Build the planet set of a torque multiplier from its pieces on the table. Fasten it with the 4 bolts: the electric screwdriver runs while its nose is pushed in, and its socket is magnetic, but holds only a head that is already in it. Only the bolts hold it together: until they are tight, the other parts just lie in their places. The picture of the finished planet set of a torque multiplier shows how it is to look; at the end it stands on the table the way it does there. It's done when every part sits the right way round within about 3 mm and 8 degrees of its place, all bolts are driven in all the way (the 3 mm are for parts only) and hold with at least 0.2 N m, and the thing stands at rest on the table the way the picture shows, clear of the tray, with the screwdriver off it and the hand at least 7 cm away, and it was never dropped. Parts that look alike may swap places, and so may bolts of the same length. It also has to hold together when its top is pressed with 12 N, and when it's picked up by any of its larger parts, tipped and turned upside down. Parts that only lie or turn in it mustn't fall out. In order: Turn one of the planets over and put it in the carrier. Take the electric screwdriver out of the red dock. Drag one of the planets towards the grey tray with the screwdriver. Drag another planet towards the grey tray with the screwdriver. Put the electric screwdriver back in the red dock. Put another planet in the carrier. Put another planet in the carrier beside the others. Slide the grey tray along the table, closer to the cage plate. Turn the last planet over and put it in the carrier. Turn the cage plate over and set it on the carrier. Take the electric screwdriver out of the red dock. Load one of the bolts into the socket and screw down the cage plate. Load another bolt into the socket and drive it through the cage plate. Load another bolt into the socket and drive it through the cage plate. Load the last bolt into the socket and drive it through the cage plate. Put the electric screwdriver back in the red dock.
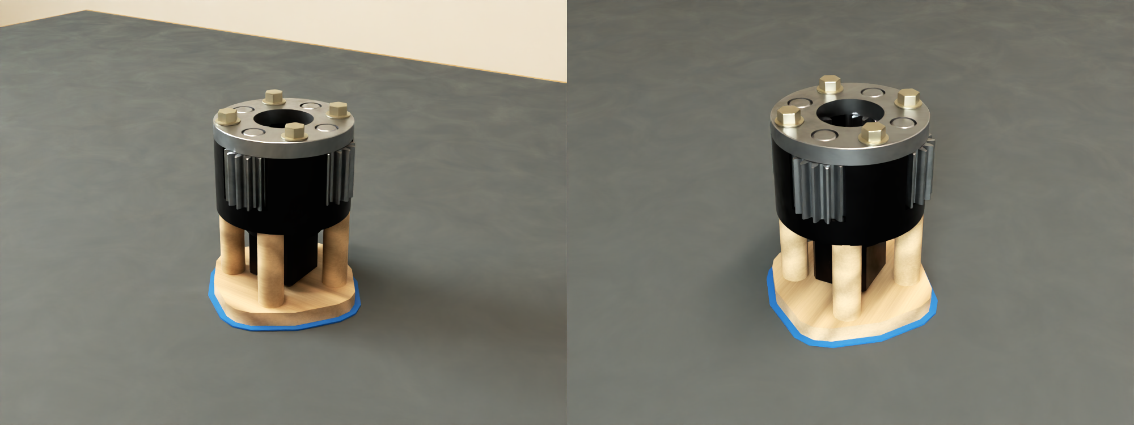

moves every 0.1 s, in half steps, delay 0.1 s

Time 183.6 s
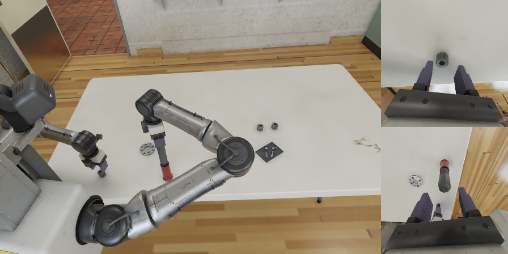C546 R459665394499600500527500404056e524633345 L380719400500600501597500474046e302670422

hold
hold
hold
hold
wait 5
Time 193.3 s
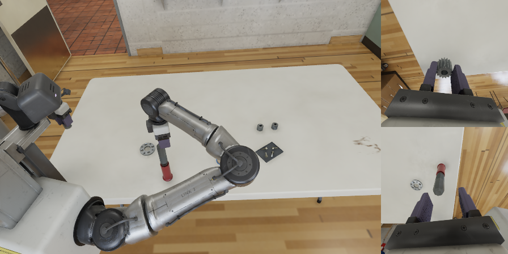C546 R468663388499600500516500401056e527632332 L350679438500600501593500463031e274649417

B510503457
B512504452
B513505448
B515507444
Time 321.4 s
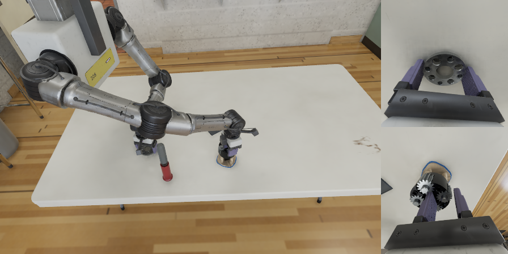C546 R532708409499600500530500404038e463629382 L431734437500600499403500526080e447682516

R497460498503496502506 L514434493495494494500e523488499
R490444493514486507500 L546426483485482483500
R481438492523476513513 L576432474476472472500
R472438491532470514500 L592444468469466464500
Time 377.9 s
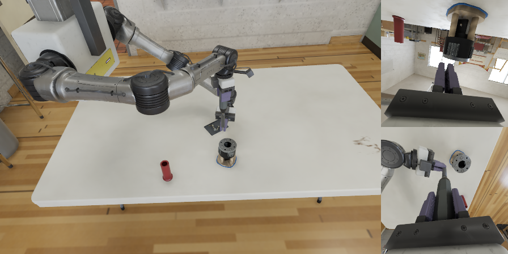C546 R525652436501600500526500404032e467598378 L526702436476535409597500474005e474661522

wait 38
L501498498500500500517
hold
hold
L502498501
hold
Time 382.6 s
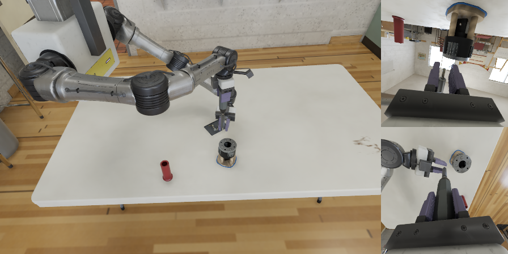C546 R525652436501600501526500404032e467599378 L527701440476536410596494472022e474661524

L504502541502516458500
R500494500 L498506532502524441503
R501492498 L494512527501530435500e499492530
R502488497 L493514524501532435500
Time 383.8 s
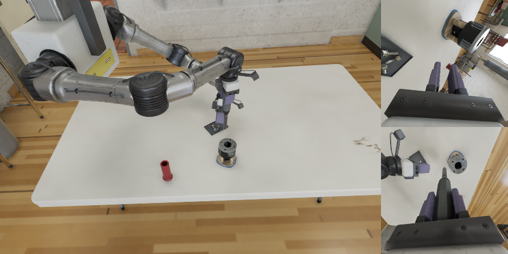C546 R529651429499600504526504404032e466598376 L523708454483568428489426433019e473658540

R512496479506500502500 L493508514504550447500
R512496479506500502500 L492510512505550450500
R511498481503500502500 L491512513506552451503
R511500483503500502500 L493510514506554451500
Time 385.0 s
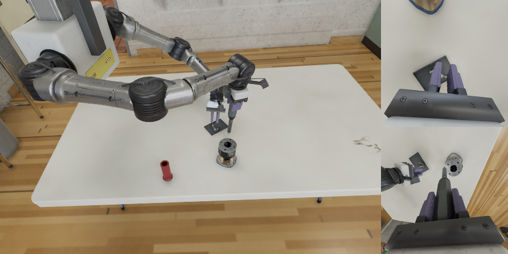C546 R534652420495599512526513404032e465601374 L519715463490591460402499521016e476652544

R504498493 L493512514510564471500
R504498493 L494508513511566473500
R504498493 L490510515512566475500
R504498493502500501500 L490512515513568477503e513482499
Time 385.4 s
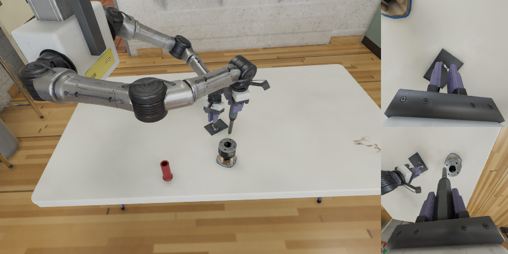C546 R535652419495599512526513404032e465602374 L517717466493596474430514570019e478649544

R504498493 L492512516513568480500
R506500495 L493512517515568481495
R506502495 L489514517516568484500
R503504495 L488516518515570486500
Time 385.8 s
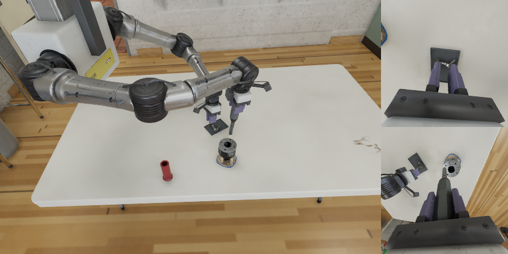C546 R536652418494599513526514404032e466602375 L515720469495599486470511595018e480646543

R501504496 L489516519515570488505
R502506497 L491518520514564493500
R502506497 L494524513512546496500
R501504498502500501500 L497524508507528497500
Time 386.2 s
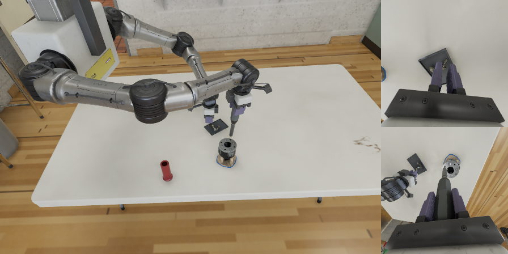C546 R536654417494599513526514405032e466603375 L513724473498600498515502599013e481645542

L498514503504512498500
hold
L500500500500500500500
hold
hold
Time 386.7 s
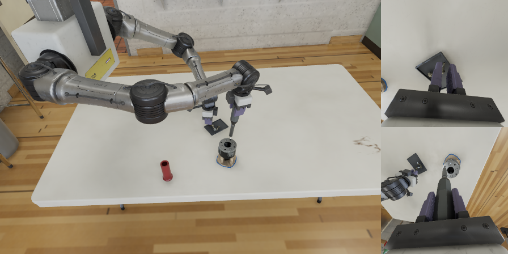C546 R536654417494599513526515405032e466604375 L512726473498600500521500598013e481646541

R500498500
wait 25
R499502502
R497508501
R497510501
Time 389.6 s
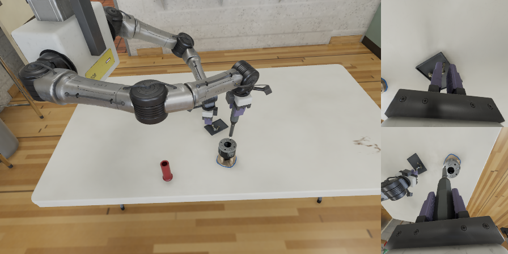C546 R535656417494599513526515405032e465604374 L512726473498600500520500598013e481646541

R498506499
R502502497
R503500492
R503498492
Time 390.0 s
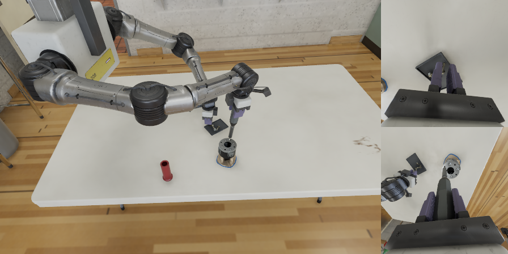C546 R536657416494599514526515405032e465605374 L512726473498600500520500598013e481646541

R503498495498500499500
R498500511492500497500e504486508
R494500527485500494500
R493502536480498494500
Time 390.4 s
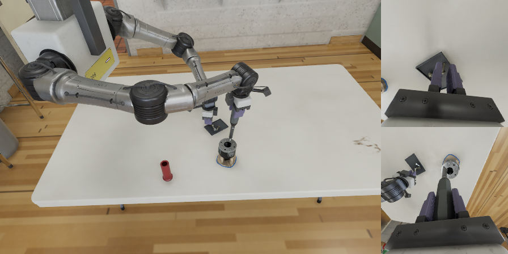C546 R535656418496600508526509404032e466603375 L512726473498600500520501598013e481645541

R492504533483500496500
R495504521489500498500
hold
hold
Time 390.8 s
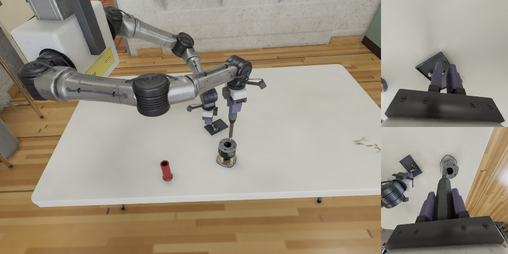C546 R534657423498600499527500404032e467601380 L512726473498600500520500598013e481645541

hold
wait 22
R501500496504500501500
R501494488511500502500
R503494481517500504500
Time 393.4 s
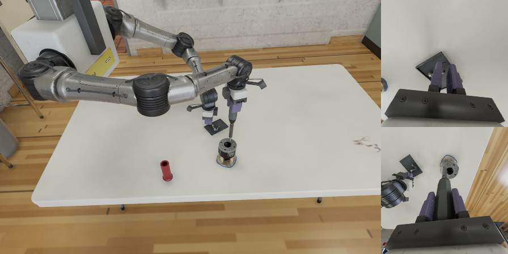C546 R534656422497600502527503404032e467602378 L512726473498600500520500598013e481645541

R508496474517500504500
R509496477515500503500
R505498486
R503500492504500501500
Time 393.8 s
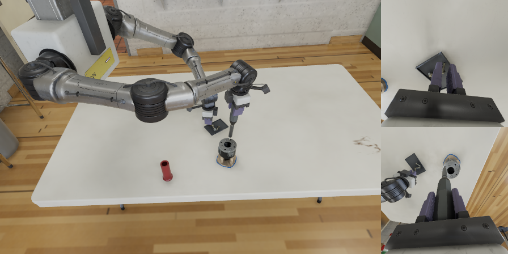C546 R535656418494599512527514405032e466604375 L512726473498600500520501598013e481645541

R502504497 L502500501
R502504497
R502502494
R501500491
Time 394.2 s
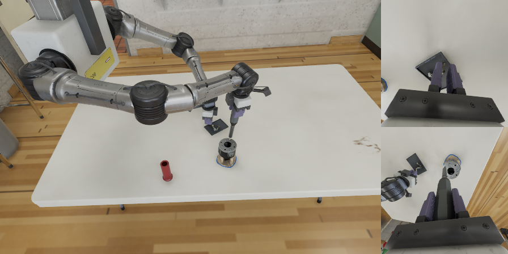C546 R536657417494599514527515405032e465604374 L512726473498600500520500598013e481645541

R501500491
R498498503494500498500
R495498518485500497500
R490498532481500497500
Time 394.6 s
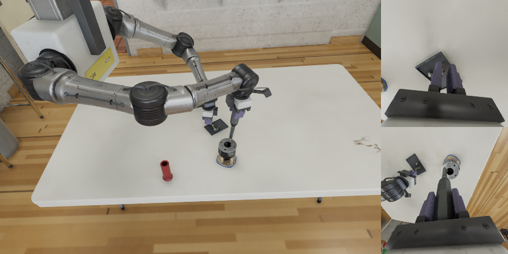C546 R535657417495599512527512404032e466604375 L512726473498600500520500598013e481645541

R488500535481500497500
R491500528485500497500
hold
hold
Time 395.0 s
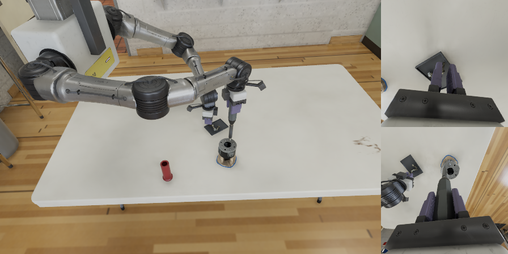C546 R534658424499600499527500404032e467602379 L512726473498600500520500598013e481645541

R498498499501500503500
R498498499
hold
hold
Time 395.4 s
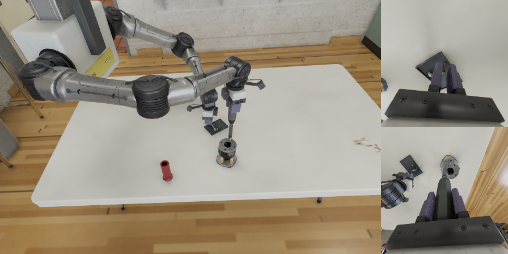C546 R534658423499600500527500404032e467602378 L512726473498600500520500598013e481645541

hold
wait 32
R500500500 L498504499
R500508500 L498518499500504500500
R500514500e501502503 L497528498
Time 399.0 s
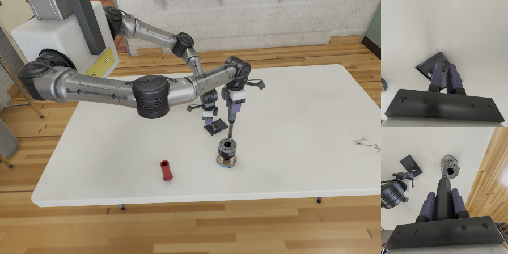C546 R534658423498600500527500404032e467603379 L512727473498600500521500598013e481646540

R497516501 L497530498e500512490
R497512501 L498522499500502500487
R500510500 L501510498
R500514500
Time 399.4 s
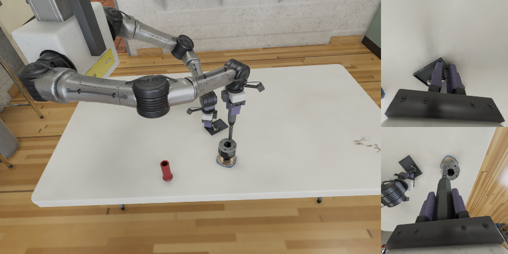C546 R534661423499600500527500404032e467603379 L512732473498600500523500597012e480648539

R497514501
R497514501
R497512501
R494512501
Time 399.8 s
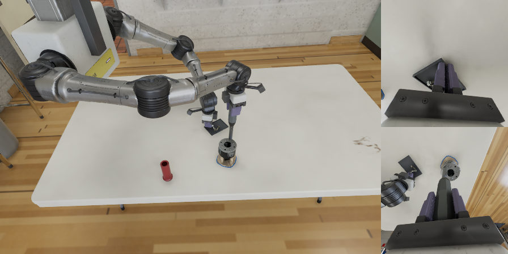C546 R534661423498600500527500404032e467603380 L512732473498600500523500597005e480648539

hold
hold
R497512501
hold
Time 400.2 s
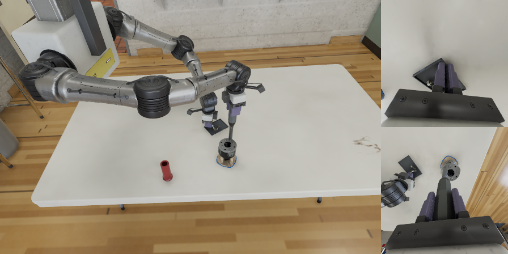C546 R534662423498600500527500404032e467603380 L512732473498600500523501597005e480648539

R496512502
hold
hold
R496512499
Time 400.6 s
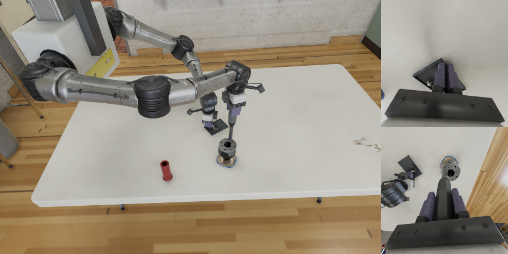C546 R534662424498600499527500404032e467604380 L512732473498600500523500597005e480648539

hold
R496512502
hold
hold
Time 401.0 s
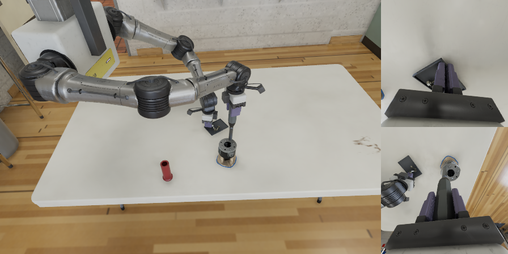C546 R534662424498600499527500404032e467604380 L512732473498600500523500597005e480648539

hold
R496512499
hold
hold
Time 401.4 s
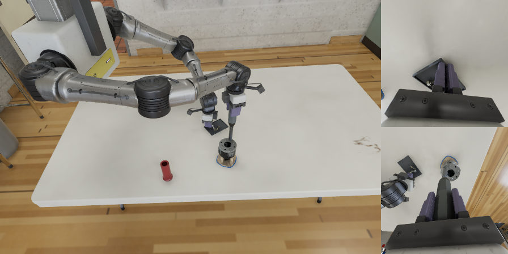C546 R534662424498600499527500404032e467604380 L512732473498600500523500597005e480648539

hold
hold
hold
R496510499
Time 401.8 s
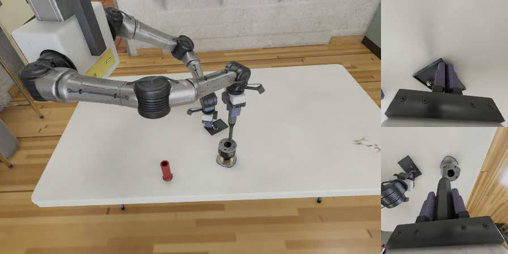C546 R534663424498600499527500404032e467604380 L512732473498600500523500597005e480648539

R496512499
hold
hold
R497510501
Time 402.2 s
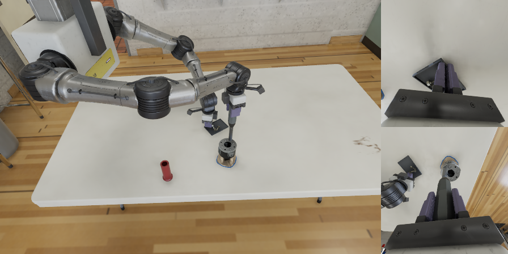C546 R534663423498600500527500404032e467604380 L512732473498600500523500597005e480648539

hold
hold
R496510499
hold
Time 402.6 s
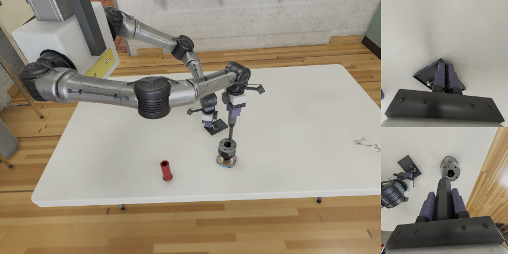C546 R534663423498600500527500404032e467604380 L512732473498600500523500597005e480648539

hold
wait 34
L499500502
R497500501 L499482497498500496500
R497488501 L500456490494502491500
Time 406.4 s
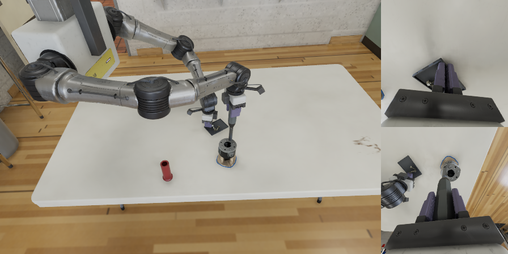C546 R534663423498600500527500404032e467604380 L512731473500600499523501597005e480647540

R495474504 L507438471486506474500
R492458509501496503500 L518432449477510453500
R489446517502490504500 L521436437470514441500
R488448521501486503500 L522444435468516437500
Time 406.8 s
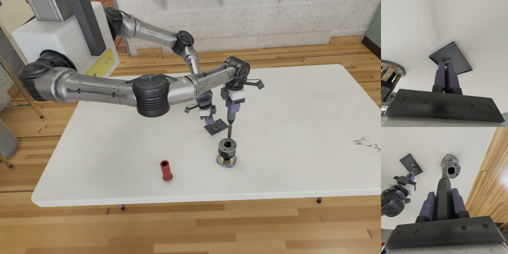C546 R532655425497600500530501405032e467600379 L515717463529594484531507595005e481644545

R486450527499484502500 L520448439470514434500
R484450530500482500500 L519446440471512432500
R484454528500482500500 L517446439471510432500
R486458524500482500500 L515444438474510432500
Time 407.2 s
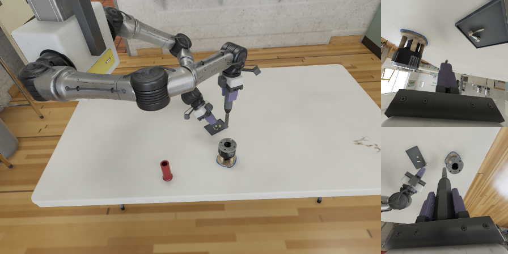C546 R529645431497600499542501409032e467595380 L519705451566564462544508590000e476651546

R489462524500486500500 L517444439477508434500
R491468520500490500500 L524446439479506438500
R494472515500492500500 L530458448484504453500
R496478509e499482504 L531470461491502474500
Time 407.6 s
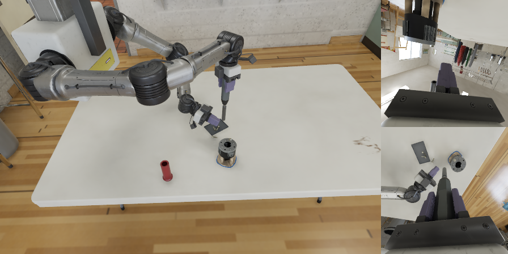C546 R527638436497600499550500414032e467592382 L524693437584523451550500587000e472660538

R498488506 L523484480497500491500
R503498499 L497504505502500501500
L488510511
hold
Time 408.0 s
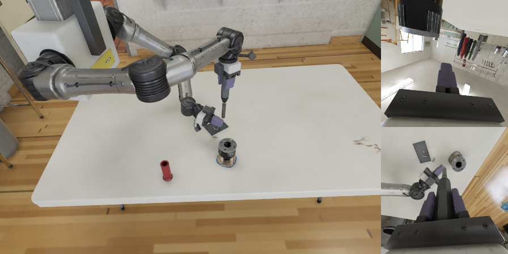C546 R527638436497600499550501414032e467590382 L524693437584522451550500587000e472660537

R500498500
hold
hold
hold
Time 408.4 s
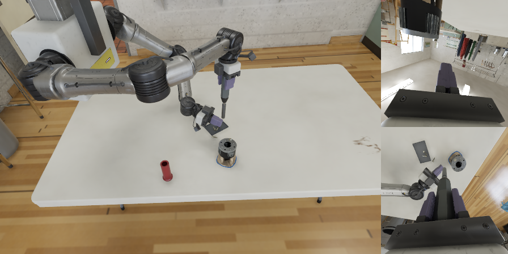C546 R526638436497600499550501414032e467590382 L525692437584522451550500587000e472660537

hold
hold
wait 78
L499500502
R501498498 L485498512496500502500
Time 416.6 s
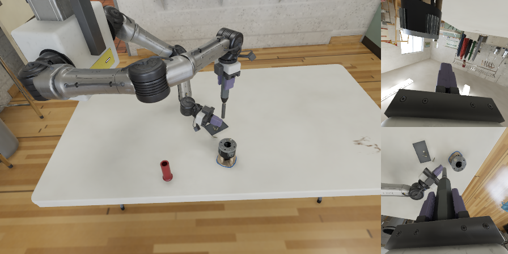C546 R527638436497600499550500414032e467590382 L525692437584522451550500587000e472660537

R503496495 L467500524493498507500
R504496493 L466508528482492524500
R503498492 L478516521468486541514
R504498491 L492520516461480551506
